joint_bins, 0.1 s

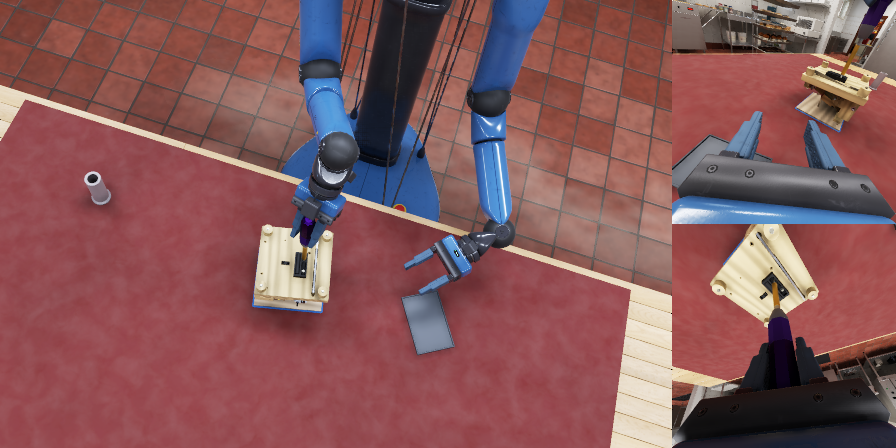R joints -23 21 103 -17 -98 32, 602 -65 292, 49 -11 -87, 26 97 3, 34. L joints 25 3 69 82 -67 77, 547 202 118, 68 -69 -25, -71 -70 0, 60. Torso joints 762. Base. Camera 1170 51 1660, -41 -4 -91, -29 95 9

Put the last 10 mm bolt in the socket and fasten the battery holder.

128 127 127 128 129 128 64 128 128 128 128 128 128 161 128 128 128 128
